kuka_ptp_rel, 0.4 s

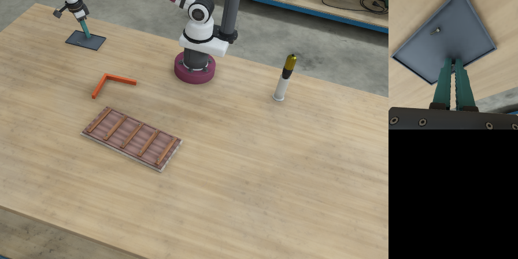R joints 89 67 55 -32 78 115, -25 -505 777, -16 15 -98, -66 -75 0, 6. Camera 1196 291 1781, -65 -14 -75, -31 95 9

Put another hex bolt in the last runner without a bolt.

PTP_REL {A1 -2.46, A2 -14.60, A3 22.95, A4 10.19, A5 -19.39, A6 -0.59}
GRIP(0.0)
